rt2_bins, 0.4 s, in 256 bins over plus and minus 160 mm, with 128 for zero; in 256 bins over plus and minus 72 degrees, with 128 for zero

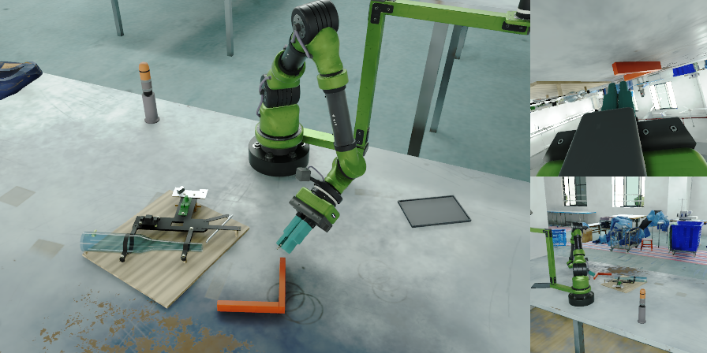R 355 165 51, 76 -36 -54, 46 88 7, 6. Camera 1054 430 787, -73 -33 -60, -41 91 0

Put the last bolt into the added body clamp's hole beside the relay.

0 135 88 152 173 128 90 255
